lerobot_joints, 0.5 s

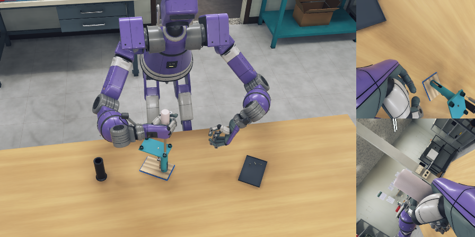R joints 75 28 -22 80 128 -79 24, 507 -63 327, -67 74 4, 74 67 3, 0, tips 35 63 103, 20 37 69, 5 36 69, -9 32 63. L joints 64 38 -25 100 89 -85 102, 495 82 163, -22 -97 -14, -36 -6 93, 2, tips 17 -35 106, 18 -60 107, 7 -44 74, -10 -40 66. Torso joints 379. Base. Camera 1502 -246 1362, -68 13 -72, 17 99 3
{"right_j1.pos": 75.3, "right_j2.pos": 28.2, "right_j3.pos": -22.2, "right_j4.pos": 79.7, "right_j5.pos": 127.7, "right_j6.pos": -79.4, "right_j7.pos": 24.2, "right_grip.pos": 0, "right_thumb_x.pos": 35.1, "right_thumb_y.pos": 63.0, "right_thumb_z.pos": 103.2, "right_index_x.pos": 19.8, "right_index_y.pos": 36.5, "right_index_z.pos": 69.5, "right_middle_x.pos": 5.1, "right_middle_y.pos": 35.7, "right_middle_z.pos": 68.8, "right_ring_x.pos": -9.3, "right_ring_y.pos": 32.3, "right_ring_z.pos": 63.3, "left_j1.pos": 63.6, "left_j2.pos": 38.4, "left_j3.pos": -24.7, "left_j4.pos": 100.3, "left_j5.pos": 89.2, "left_j6.pos": -85.2, "left_j7.pos": 101.5, "left_grip.pos": 2, "left_thumb_x.pos": 17.5, "left_thumb_y.pos": -34.7, "left_thumb_z.pos": 106.1, "left_index_x.pos": 18.3, "left_index_y.pos": -59.8, "left_index_z.pos": 107.2, "left_middle_x.pos": 6.7, "left_middle_y.pos": -43.6, "left_middle_z.pos": 74.2, "left_ring_x.pos": -10.0, "left_ring_y.pos": -40.4, "left_ring_z.pos": 66.2, "t1.pos": 379.3, "forward.pos": 0.0, "left.pos": 0.0, "turn_left.pos": 0.0}

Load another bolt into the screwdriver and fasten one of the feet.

{"right_j1.pos": 74.9, "right_j2.pos": 28.1, "right_j3.pos": -22.2, "right_j4.pos": 78.9, "right_j5.pos": 127.4, "right_j6.pos": -80.0, "right_j7.pos": 22.9, "right_grip.pos": 0, "right_thumb_x.pos": 34.1, "right_thumb_y.pos": 65.5, "right_thumb_z.pos": 101.9, "right_index_x.pos": 21.1, "right_index_y.pos": 45.5, "right_index_z.pos": 56.5, "right_middle_x.pos": 6.1, "right_middle_y.pos": 45.7, "right_middle_z.pos": 56.8, "right_ring_x.pos": -10.1, "right_ring_y.pos": 42.1, "right_ring_z.pos": 55.1, "left_j1.pos": 63.6, "left_j2.pos": 38.4, "left_j3.pos": -24.7, "left_j4.pos": 100.4, "left_j5.pos": 89.2, "left_j6.pos": -85.2, "left_j7.pos": 101.6, "left_grip.pos": 2, "left_thumb_x.pos": 17.4, "left_thumb_y.pos": -34.8, "left_thumb_z.pos": 106.1, "left_index_x.pos": 18.3, "left_index_y.pos": -59.7, "left_index_z.pos": 107.2, "left_middle_x.pos": 6.6, "left_middle_y.pos": -43.3, "left_middle_z.pos": 73.9, "left_ring_x.pos": -10.0, "left_ring_y.pos": -40.3, "left_ring_z.pos": 65.5, "t1.pos": 379.4, "forward.pos": 0.1, "left.pos": -0.2, "turn_left.pos": 0.0}
